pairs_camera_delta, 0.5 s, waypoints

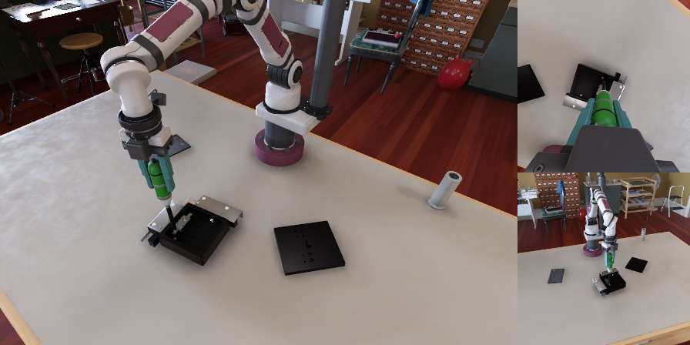R -204 23 617, -1 72 69, -98 -15 14, 31. Camera 652, 1 -73 -68

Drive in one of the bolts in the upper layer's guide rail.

position x=+0 y=+6 z=+5 grip=-31
